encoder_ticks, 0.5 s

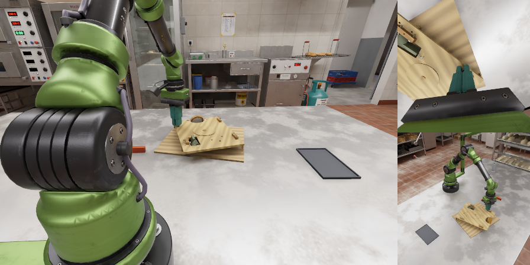R joints 4 38 -5 90 -13 61 1, 472 -58 57, 0 0 -100, 45 89 0, 5. Camera -174 -122 314, 90 -2 -43, -3 -100 -1
2089,2482,1996,3068,1897,2744,2061,5

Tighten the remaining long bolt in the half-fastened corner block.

2001,2493,1875,3062,1992,2752,2497,6
